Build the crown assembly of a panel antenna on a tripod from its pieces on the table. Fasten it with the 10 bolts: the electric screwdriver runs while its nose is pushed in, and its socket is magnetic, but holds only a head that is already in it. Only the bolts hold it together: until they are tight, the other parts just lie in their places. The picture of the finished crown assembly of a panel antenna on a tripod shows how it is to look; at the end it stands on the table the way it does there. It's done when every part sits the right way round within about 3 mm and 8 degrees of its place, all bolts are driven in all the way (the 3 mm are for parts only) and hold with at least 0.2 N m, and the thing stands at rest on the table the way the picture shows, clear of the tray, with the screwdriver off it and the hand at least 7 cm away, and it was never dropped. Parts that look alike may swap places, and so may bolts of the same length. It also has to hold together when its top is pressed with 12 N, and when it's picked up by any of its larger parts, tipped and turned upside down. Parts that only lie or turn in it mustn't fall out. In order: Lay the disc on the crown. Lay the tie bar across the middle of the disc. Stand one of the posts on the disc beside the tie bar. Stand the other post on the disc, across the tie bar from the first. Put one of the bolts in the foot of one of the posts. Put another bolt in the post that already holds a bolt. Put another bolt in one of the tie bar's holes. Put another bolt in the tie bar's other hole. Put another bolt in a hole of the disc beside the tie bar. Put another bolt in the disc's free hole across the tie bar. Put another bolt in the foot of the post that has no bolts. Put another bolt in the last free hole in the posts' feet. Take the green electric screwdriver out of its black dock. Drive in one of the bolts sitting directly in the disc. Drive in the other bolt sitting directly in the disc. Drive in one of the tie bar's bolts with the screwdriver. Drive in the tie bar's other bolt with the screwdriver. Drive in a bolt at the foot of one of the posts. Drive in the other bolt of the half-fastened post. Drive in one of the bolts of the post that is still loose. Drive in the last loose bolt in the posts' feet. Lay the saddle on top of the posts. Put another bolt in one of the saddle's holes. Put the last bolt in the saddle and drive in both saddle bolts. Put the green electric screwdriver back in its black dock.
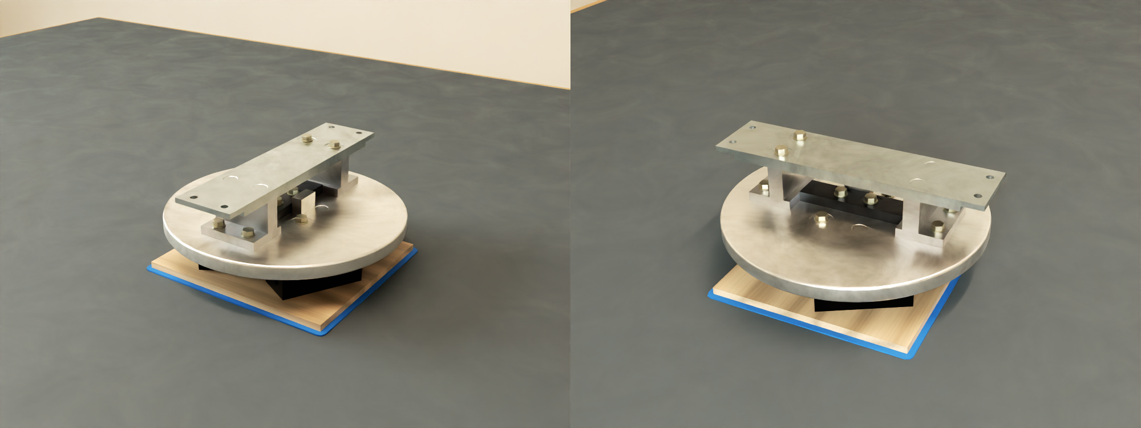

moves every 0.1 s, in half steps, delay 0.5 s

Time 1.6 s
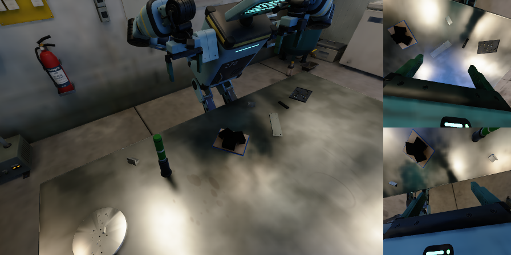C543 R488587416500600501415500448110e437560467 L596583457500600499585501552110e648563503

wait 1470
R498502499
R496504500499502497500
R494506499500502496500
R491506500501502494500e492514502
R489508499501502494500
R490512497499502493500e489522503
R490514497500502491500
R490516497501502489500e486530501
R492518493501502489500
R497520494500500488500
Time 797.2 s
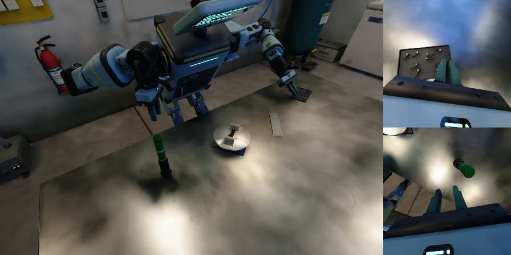C543 R460608381499600500478500402028e391581403 L647663492550569447418517445008e609596592

L441482432530564470500
L440482433527564470500
L439486435524564471500
L436488438522564469500
L434490444522564469500e528508424
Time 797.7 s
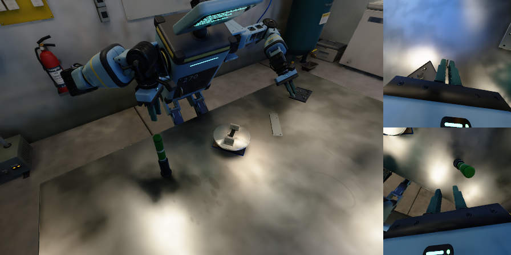C543 R460608381499600500478500402028e391581403 L635655477541573445411545492008e617596582

L432490447520566470500
L431492449518568469500
L431494452515568469500e517498423
L428490452512568469500
L427488454512568469500
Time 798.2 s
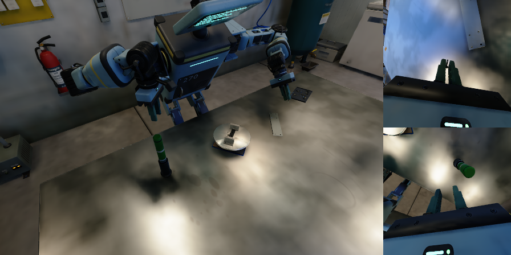C543 R460608381499600500478500402028e391581403 L618651459528577443441561553008e627600564

L426490456510568470500
L426494458508568469500
L424494462505568469500
L419494465504568471500
L416498468501568471500e487482423
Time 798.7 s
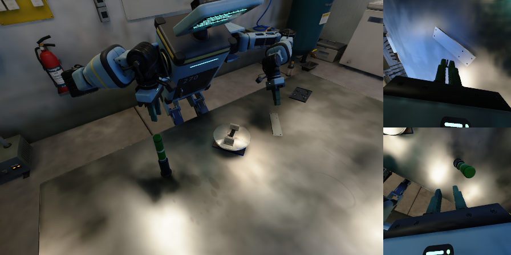C543 R460608381499600500478500402028e392582403 L599649446515580442505558581008e632600543

L417500471500570470500
L414500472497570470500
L413502473494568471500
L416502476494568471500
L419504478493566472500e470478433
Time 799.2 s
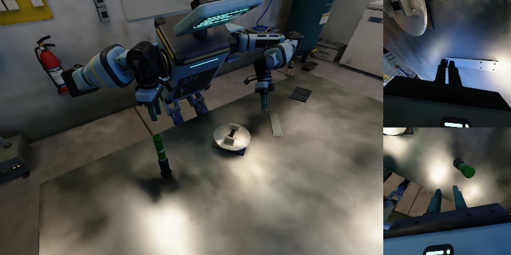C543 R460608381499600500478500402028e392582403 L578647435501582442568542560008e632598520

L430508481492558477500
L445514484491546481500
L461522489494532488500
L478526493498520493500
L491522496
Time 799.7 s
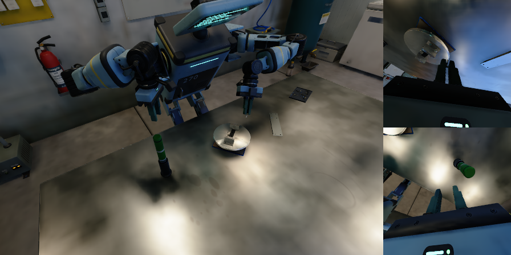C543 R460608381499600500478500402028e391581403 L554647427487582444598517502008e626594500

L497514498498502499500
hold
L500502500
hold
hold
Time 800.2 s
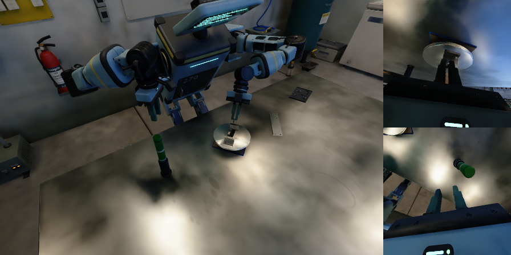C543 R460608381499600500478500402028e392581403 L541652423478582447593501463008e619593488

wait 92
L502502501502500501500
L500506503502500504500
L500508503502500507500
L502510501
L502508501
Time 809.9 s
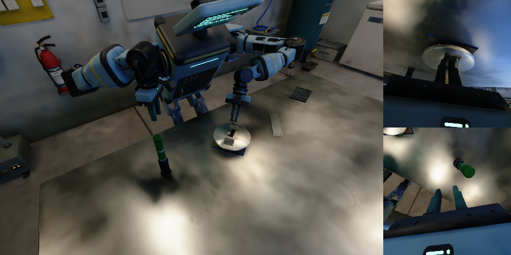C543 R460608381499600500478500402028e392581403 L541654423478581446593500463008e619594488

L500506500
L498504499
L497504500
L497502500
L498500499
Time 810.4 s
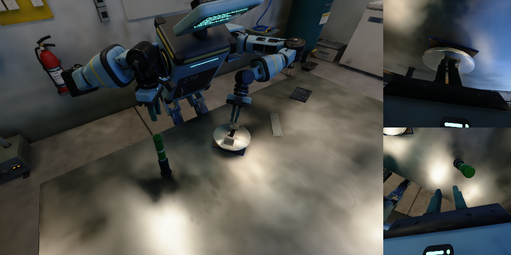C543 R460608381499600500478500402028e392581403 L541656423475581448593504463008e620596489

L500500497
L502500497
hold
L503500500
L503500502
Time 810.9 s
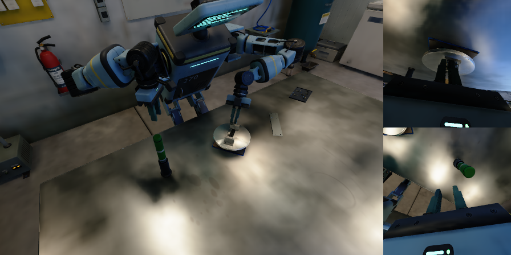C543 R460608381499600500478500402028e392581403 L541657423476581447593504463008e620597489

L500500503
hold
L497502500
hold
hold
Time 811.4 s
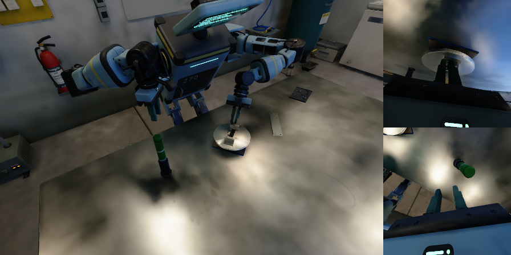C543 R460608381499600500478500402028e392581403 L541657423475581448593504462008e620597489

hold
hold
hold
hold
hold
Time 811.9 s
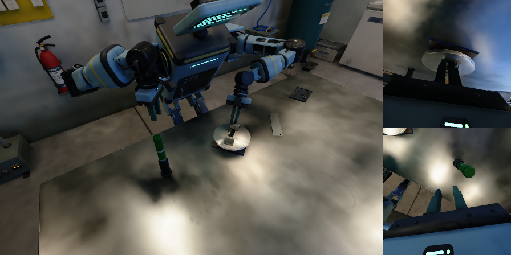C543 R460608381499600500478500402028e392581403 L541657423475581447593504463008e620597489

L500502500
L500504500
L498506499
L498504499500500500515
L500502500500500500505
L500500500
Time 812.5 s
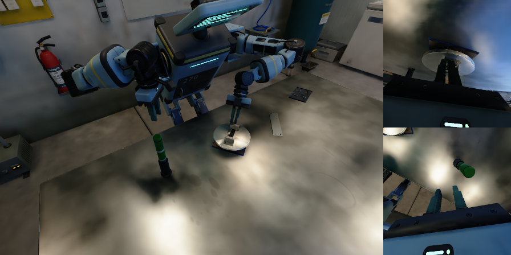C543 R460608381499600500478500402028e392581403 L541657423475581447593504463008e620597489

hold
hold
hold
hold
hold
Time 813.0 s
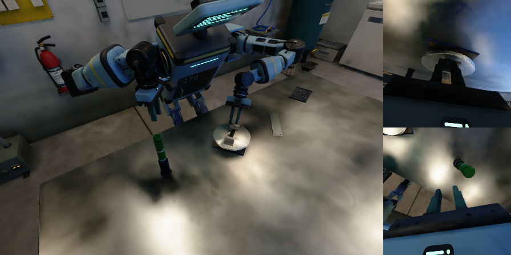C543 R460608381499600500478500402028e392581403 L541658423475581447593504463013e620598489

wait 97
L500494500
L502488501
L509480502503492502500
L518478506505482506500
L533478509507468510500
L548478513511456515500
L560484519513444519500
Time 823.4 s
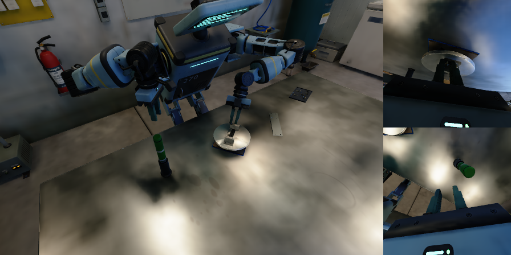C543 R460608381499600500478500402028e392581403 L541658423475581447593504463013e620597489

L569492524513434522500e523502549
L574498524512430524500
L577496524511430523500
L578498525508430523500
L577496524503428522500e517504555
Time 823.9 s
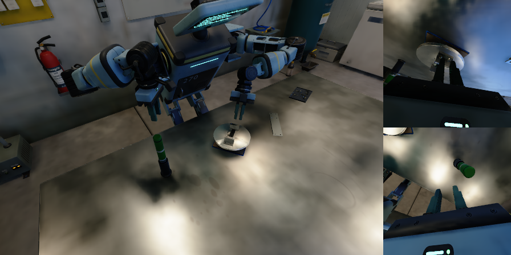C543 R460608381499600500478500402028e392581403 L546652425480582447597511480013e623595494

L575498526503428522500
L576498528502428521504
L574498532499428522500
L568496533495428521500
L564498537493428520500e507502552
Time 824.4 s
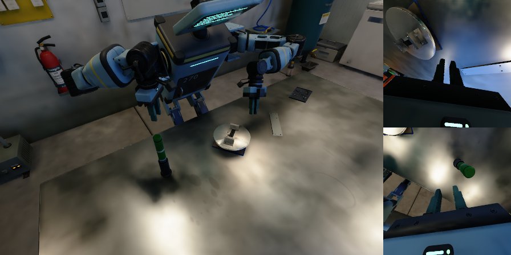C543 R460608381499600500478500402028e391581403 L568650432496586449581533548013e629597509

L564502542493428520500
L565504543490426520500
L565504543486426519500
L564504542484430518500e496502556
L562502543483430517500
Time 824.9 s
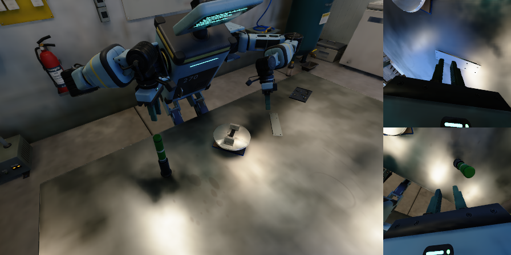C543 R460608381499600500478500402028e391581403 L588649440513586451524545586017e632600524

L562502543481428516500
L561504545478428516500
L559506548477430515500
L557508551475432514500
L555506553471432513500
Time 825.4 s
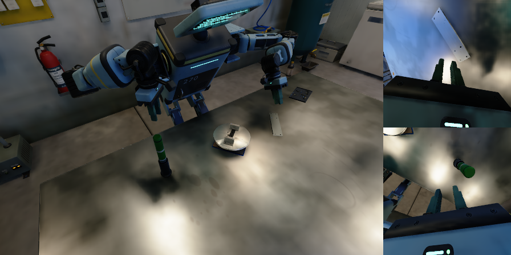C543 R460608381499600500478500402028e392582403 L605650451528585456457552574017e633601540

L555506557469432512500
L553508559467432511500
L552512561465432511500
L551512562463434510500
L551512565461436509500
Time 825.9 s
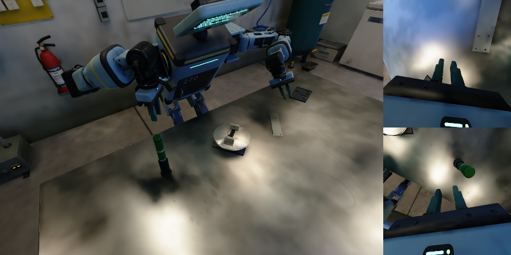C543 R460608381499600500478500402028e392582403 L622651464543582463417552518017e630602556

L550512564460438508500
L549514561460440508500
L545518553464446506500
L537522544468456504500
L526526532476470502500
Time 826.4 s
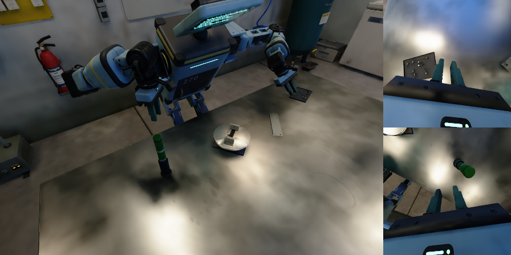C543 R460608381499600500478500402028e392582403 L635653478555577468420539455017e623600572

L515526521486480502500
L507522510493490500500
L503516502
L500508500500500500500
hold
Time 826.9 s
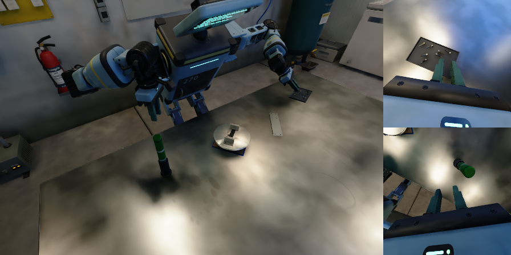C543 R460608381499600500478500402028e392582403 L649658496567570475459507409017e616596583

hold
hold
hold
hold
hold
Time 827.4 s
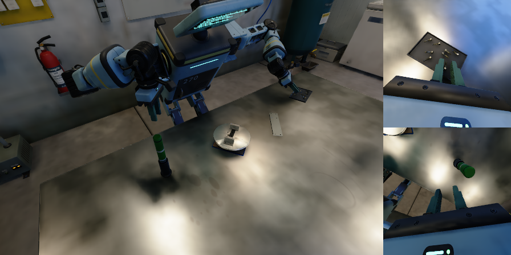C543 R460608381499600500478500402028e392582403 L652663498569569476467500406017e616597583

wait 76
L501506498
L501512498500502500500
L502518501500504500500
L502520501
L502518501
L501514498
L500508500
hold
hold
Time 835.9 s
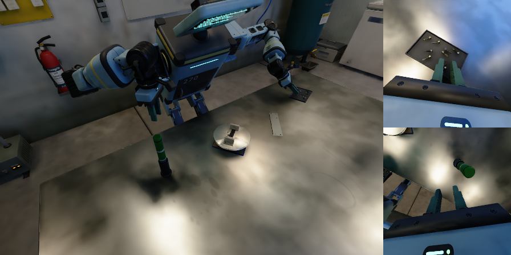C543 R460608381499600500478500402028e392582403 L652665498568569476466500406017e616597583

L500500500500502500483
hold
hold
hold
hold
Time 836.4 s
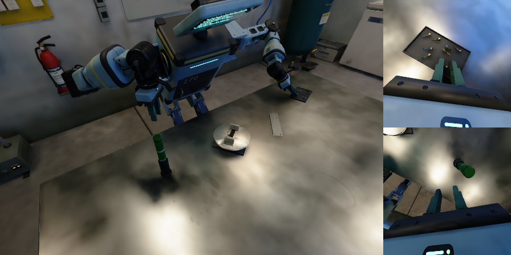C543 R460608381499600500478500402028e392582403 L652669498568569475466500406017e617597582

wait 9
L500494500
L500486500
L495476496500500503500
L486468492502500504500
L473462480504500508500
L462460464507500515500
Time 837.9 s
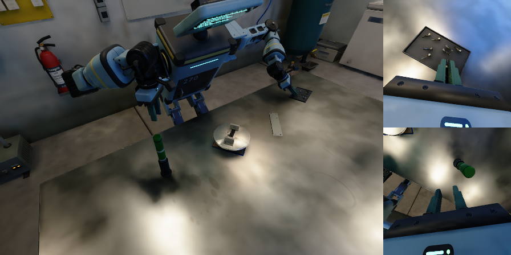C543 R460608381499600500478500402028e392582403 L652669498568569474465500406008e617597582

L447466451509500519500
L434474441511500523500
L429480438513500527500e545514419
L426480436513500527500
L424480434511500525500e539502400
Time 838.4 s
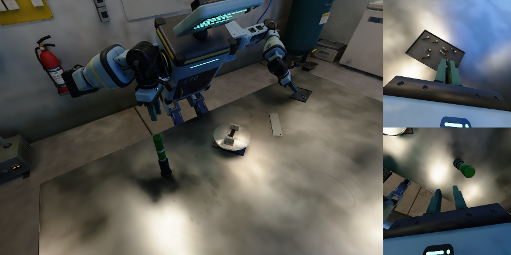C543 R460608381499600500478500402028e392582403 L650663497566571475465500406008e617596583

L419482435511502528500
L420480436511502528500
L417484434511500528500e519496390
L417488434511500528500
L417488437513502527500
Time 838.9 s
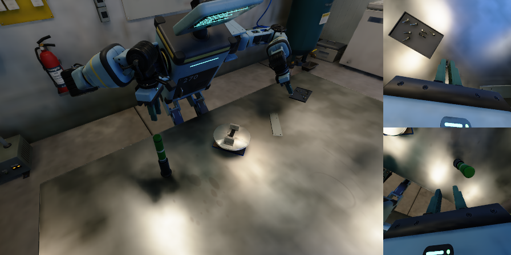C543 R460608381499600500478500402028e391581403 L631654481548586483464502407008e627600564

L419490438510502527500
L419494438510500527500
L417492437511500528500
L414490434511500528500e476500408
L415492433509500529500
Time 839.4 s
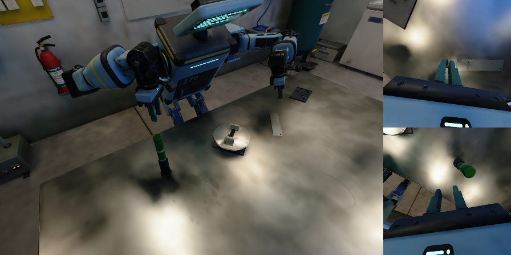C543 R460608381499600500478500402028e392582403 L609650463524597493463503407008e633600535

L417494434509502529500
L419500435511502528500
L421504435510500527500
L420504434509500529500
L419504435509500529500
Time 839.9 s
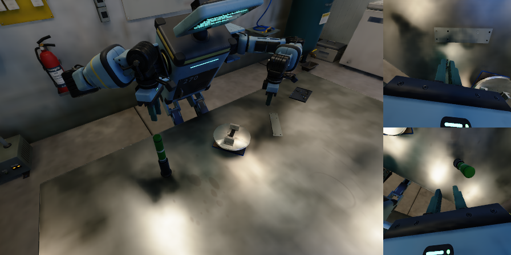C543 R460608381499600500478500402028e392582403 L586647446499600504462503408008e629600508

L419504435510500527500
L417506434510500527500
L425510440508500523500
L437514451507500520500
L456520465504500515500
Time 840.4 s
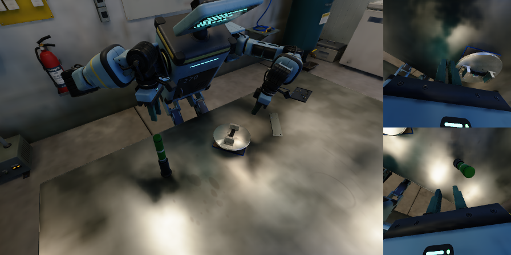C543 R460608381499600500478500402028e392581403 L564647427472595514460502408008e618605486

L474524478502500511500
L487522491
L495516496
L500510500
hold
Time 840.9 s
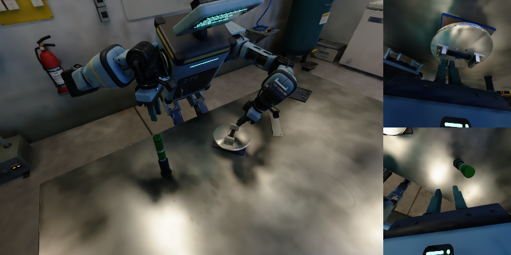C543 R460608381499600500478500402028e392581403 L543649411451584523459501409008e601611469

hold
hold
hold
hold
hold
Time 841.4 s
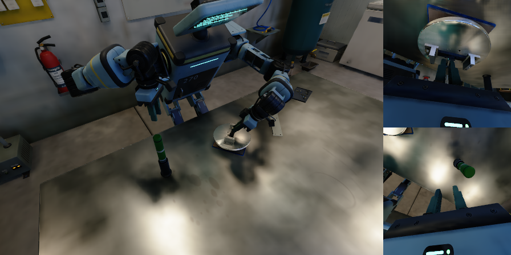C543 R460608381499600500478500402028e392581403 L539654408447581524459500409008e597615467

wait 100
L500504500502500501500
L502508501503500500500
L502510501
L500508500
L501506498
L501506498
L502504501
hold
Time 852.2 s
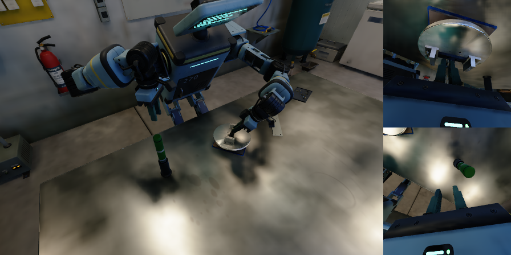C543 R460608381499600500478500402028e392581403 L539655408447581525459501409008e597615467

L499500502
L497500500
L497500498
L498500496
L501500496
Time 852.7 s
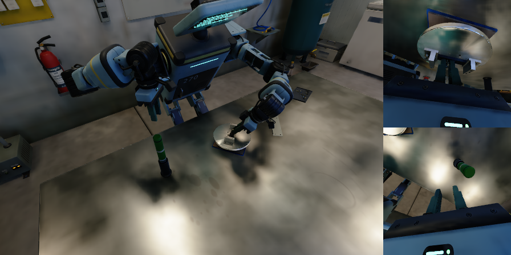C543 R460608381499600500478500402028e392581403 L539657408447581525459501409008e597616467

L502498497
L504498498
L504500501
L502502501
L499502502
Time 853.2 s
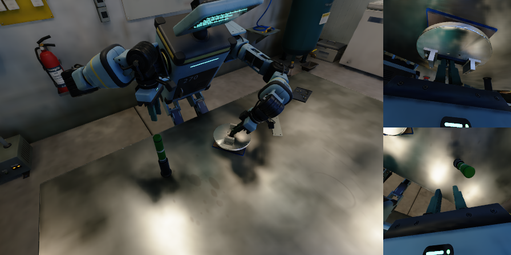C543 R460608381499600500478500402028e392581403 L539657408447581525459502409008e596616466

hold
hold
hold
hold
hold
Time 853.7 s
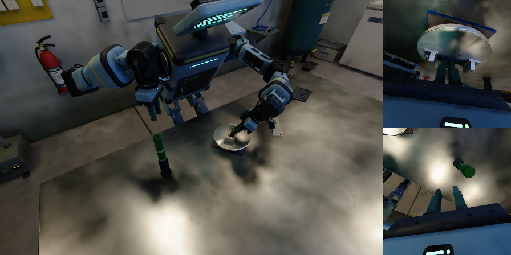C543 R460608381499600500478500402028e392581403 L540657408447581525459501409008e597616467

hold
L499502502
L499504502500500500515
L500504500500500500504
L500502500
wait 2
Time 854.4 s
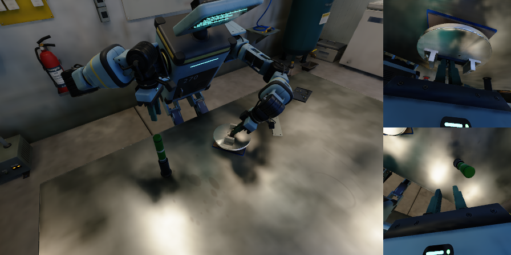C543 R460608381499600500478500402028e392581403 L540657408447581525459501409008e597616467

hold
hold
hold
hold
hold
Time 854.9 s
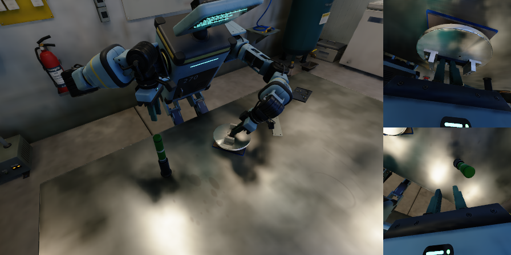C543 R460608381499600500478500402028e392581403 L539657408447581525459501409012e597616467

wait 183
L500496500
L500490500
L503480502
L508470506503498500500
L519466514508494496500
L533468526514488495500
L550474539519484491500
L568480553524480488500
L578486560528476486500
L580488564531474485500
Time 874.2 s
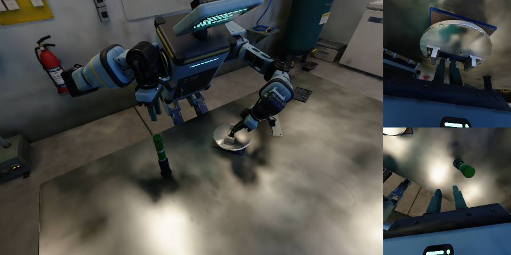C543 R460608381499600500478500402028e392581403 L540653409447581525460502408012e598614467

L584490564532474484500
L584492562530474482500e544474552
L582494560529474481500e542460551
L582494560529474481500e538460550
L584496562530474480505e532456551
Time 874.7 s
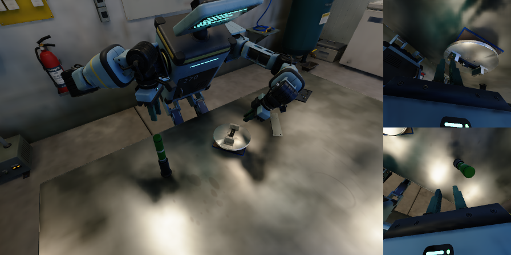C543 R460608381499600500478500402028e392581403 L553647419450581530474520405012e609610476

L584496562528476479500e526452546
L585500560528476479497e520454544
L587502561527476477500e518456543
L587504561525476476500e515460541
L585508563528476476500e511466535
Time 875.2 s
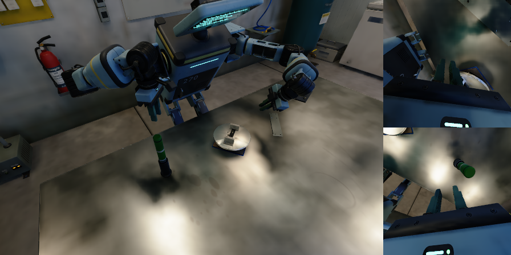C543 R460608381499600500478500402028e392582403 L578645438454579541507550413012e621602490

L584504562526478475500
L583508563526478475500
L584506562525478473500
L584508562523478472500e507494528
L583512563524478471500
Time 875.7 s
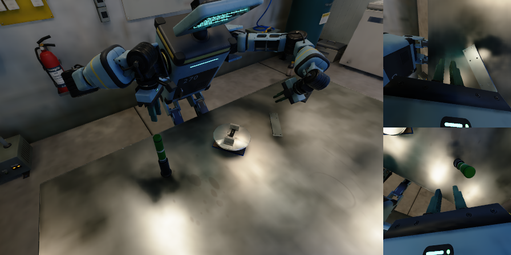C543 R460608381499600500478500402028e391581403 L599645453459576550535564432014e627591503

L583516563524478471500e505496521
Re501504498 L583518563522478469500
L584518562522480469500e502498511
Re501506498 L584518562522480469500
L583514556521482468500e500504500
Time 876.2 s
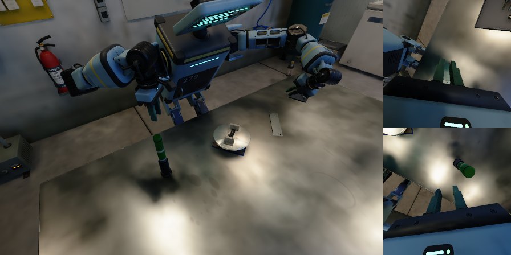C543 R460608381499600500478500402028e391581403 L625647472464572560566565462014e629587512

L584518562521482468500
L586514558518482466500
L577524557518482469500
L566528549515486473500
L550530537511492478500
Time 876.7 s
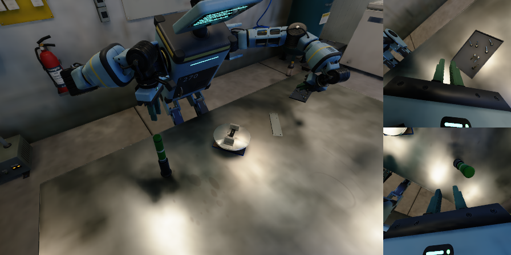C543 R460608381499600500478500402028e391581403 L645650488470567567585551488014e630588516

L532530521508496486500e498538489
L517526507503498492500
L507520500
L501512498501500498500
hold
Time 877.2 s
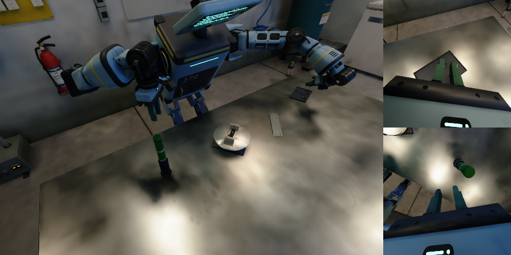C543 R460608381499600500478500402028e391581403 L669656506476562575597522513014e630594514

L500502500500500500500
hold
hold
hold
hold
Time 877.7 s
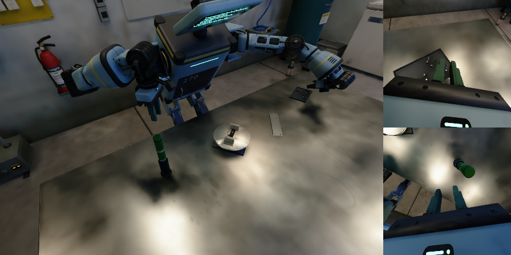C543 R460608381499600500478500402028e392581403 L673662509478560577598514517014e630601511

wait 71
L500502500
L500510500
L501518498
L501522498
L500522500
L500518500
L501512498
hold
